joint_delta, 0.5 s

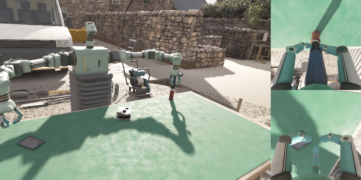R joints 85 68 -86 64 -124 109 -13, 480 -586 89, -1 4 -100, -90 44 3, 26, tips 0 -21 132, 18 10 133, -18 10 133. L joints 124 82 -124 73 -122 111 -108, 386 649 149, 0 0 -100, 47 -88 0, 26, tips 0 19 143, 18 -10 144, -20 -12 145. Torso joints 282. Base. Camera 1522 -455 650, -80 49 -35, 50 86 7

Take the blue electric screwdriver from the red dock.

R500502501503500500501501t500500500i500500500m500500500 L531500503500468550475485t500476485i466518473m537522471 B500500500
